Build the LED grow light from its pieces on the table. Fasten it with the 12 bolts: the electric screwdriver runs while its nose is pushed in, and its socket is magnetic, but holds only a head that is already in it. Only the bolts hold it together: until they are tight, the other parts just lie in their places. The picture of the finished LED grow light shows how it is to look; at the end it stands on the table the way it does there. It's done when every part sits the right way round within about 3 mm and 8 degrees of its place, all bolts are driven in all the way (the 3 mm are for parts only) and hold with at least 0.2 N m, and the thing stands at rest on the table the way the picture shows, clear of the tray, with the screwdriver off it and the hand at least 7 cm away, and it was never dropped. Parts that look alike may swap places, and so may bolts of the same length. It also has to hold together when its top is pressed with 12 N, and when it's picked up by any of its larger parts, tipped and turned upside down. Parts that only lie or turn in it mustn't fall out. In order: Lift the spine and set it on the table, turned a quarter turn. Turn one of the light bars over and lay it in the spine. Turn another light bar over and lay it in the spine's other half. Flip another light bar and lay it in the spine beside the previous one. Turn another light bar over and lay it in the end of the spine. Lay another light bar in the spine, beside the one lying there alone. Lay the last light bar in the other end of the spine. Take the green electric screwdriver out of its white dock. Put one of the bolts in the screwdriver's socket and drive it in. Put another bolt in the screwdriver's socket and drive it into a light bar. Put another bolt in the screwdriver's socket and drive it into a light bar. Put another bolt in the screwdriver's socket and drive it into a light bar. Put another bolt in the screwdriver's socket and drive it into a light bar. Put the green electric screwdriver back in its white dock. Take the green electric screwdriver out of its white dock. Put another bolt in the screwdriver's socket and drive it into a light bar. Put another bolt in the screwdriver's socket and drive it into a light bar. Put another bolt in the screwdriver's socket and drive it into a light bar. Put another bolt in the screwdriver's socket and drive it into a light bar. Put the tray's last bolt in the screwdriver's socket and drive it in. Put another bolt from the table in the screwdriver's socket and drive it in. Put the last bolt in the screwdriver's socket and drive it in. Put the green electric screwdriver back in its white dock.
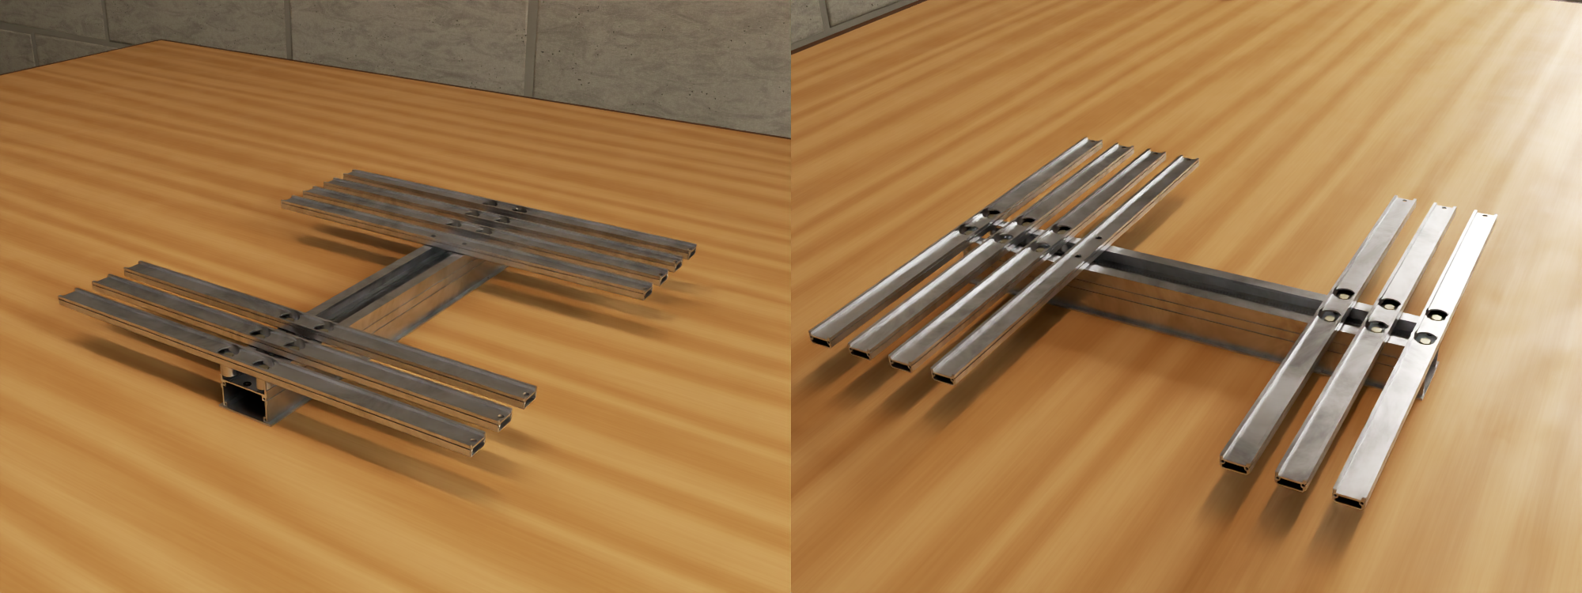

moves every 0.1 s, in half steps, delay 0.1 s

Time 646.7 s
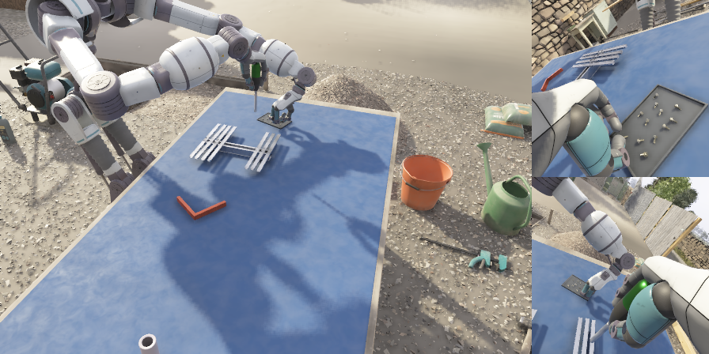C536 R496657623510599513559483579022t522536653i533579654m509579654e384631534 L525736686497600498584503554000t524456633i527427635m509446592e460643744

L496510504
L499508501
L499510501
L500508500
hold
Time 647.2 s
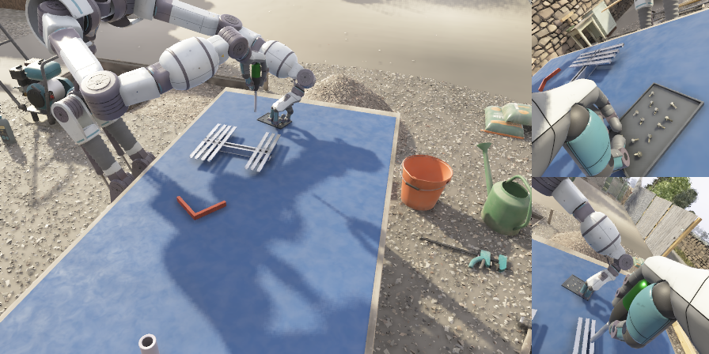C536 R496657623510599513559483579022t522536653i533579654m509579654e384631534 L524739687497600498584503554000t524456633i527427635m509446592e460643743

L500502500
L500504500
hold
L500504500
L500504500
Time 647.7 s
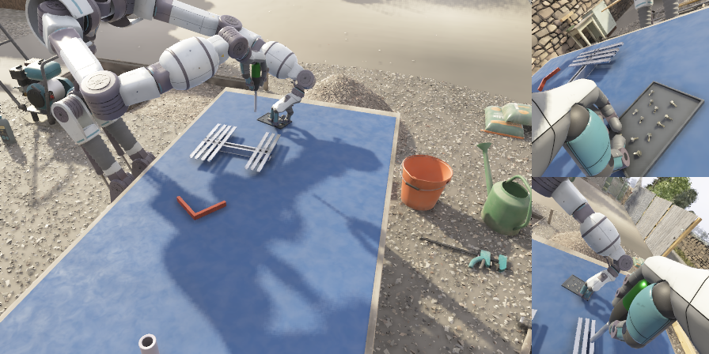C536 R496657623510599513559483579022t522536653i533579654m509579654e384631534 L524739687497600498584503554000t524456633i527427635m509446592e460644742

L499506501
L500500500i500500501
Lt500500501
L500500500
hold
hold
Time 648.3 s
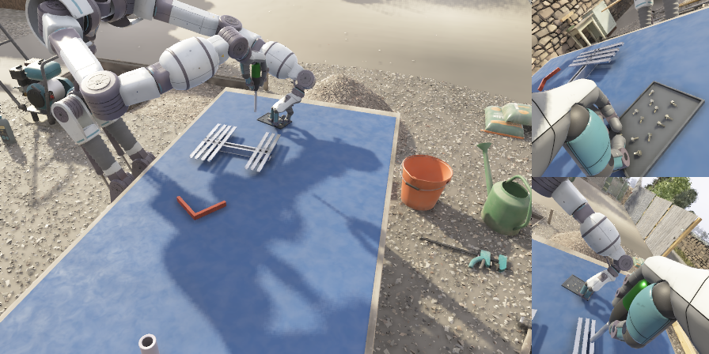C536 R496657623510599513559483579022t522536653i533579654m509579654e384631534 L524739687497600498584503554000t524456633i527428635m509446592e460644742

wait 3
Li499499501
hold
L499500501t501500500
L499496501
L499496501
Lt499500500i500499500
L500502500i500500499
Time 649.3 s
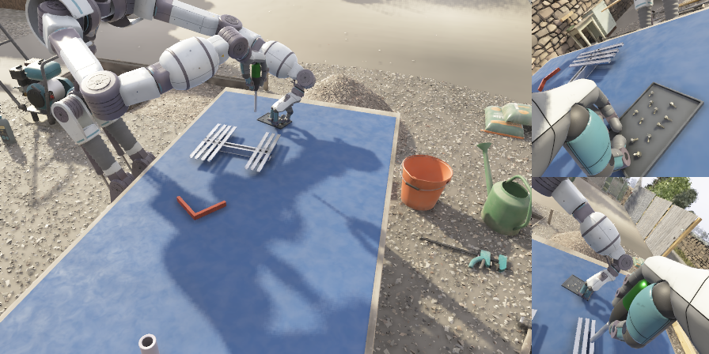C536 R496657623510599513559483579022t522536653i533579654m509579654e384631534 L524739687497600498584503554000t524456634i527426636m509446592e460643744

hold
L499504499
L500504500
L499504501
Ri498486496 L500500500t501500500
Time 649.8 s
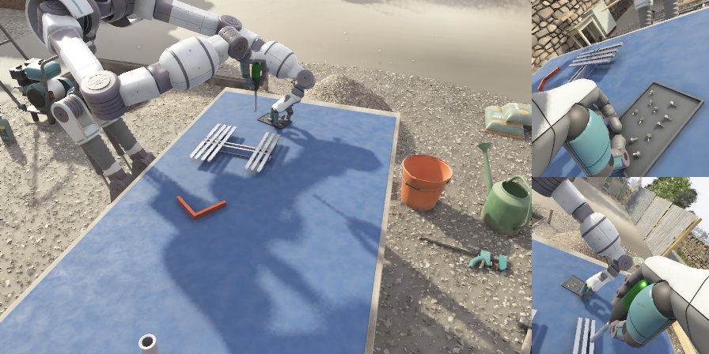C536 R496657623510599513559483579022t522536653i533579654m509579654e384631534 L524739687497600498584503554000t524456633i527427635m509446592e460644743

hold
L500500500
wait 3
Rt503525492
Ri498487495
hold
Lt499500500
hold
Rt503526491i497486496
Rt503527491m499489496 L500502500t500497500i500503500
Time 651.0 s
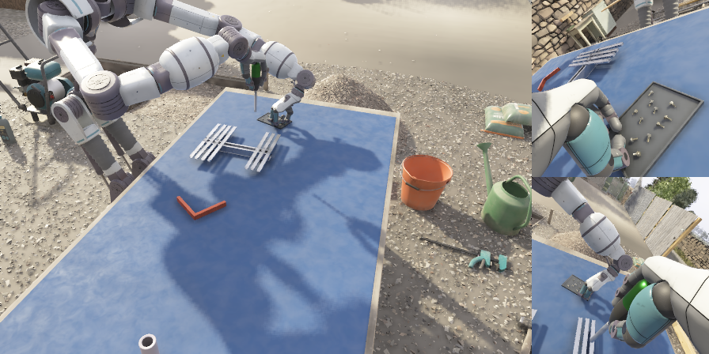C536 R496657623510599513559483579022t522536653i534579654m509579654e384631534 L524739687497600498584503554000t524456633i527427635m509446592e460644743

Lt500495500i500505500
hold
Lt500496500i500504501
Rt502526491 Lt500501500i500500501
Lt500499499i500502499m500500499
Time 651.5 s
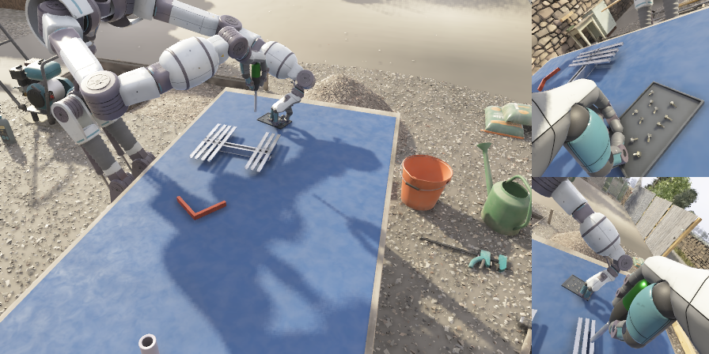C536 R496657623510599513559483579022t522536653i533579654m509578654e384631534 L524739687497600498584503554000t524452633i527432635m509446592e460644743

Rm500490496 Lm500500497
Lm500500496
Lm500500496
Lm500500497
Li500501500
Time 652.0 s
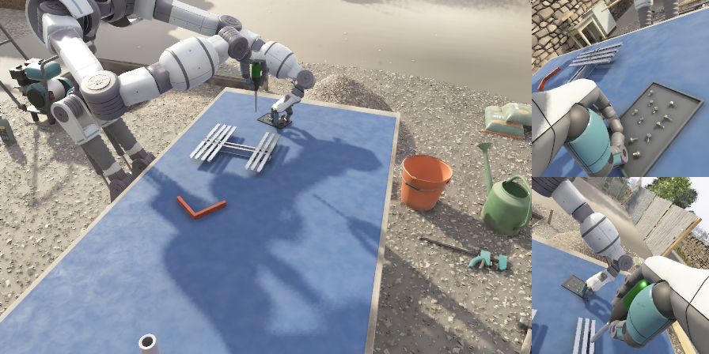C536 R496657623510599513559483579022t522536653i533579654m509579654e384631534 L524739687497600498584503554000t524451633i528433635m509446587e460644743

Lm500500499
Lm500500499
hold
Lt500498499i500502499
Lt501496498i501504498m500500498
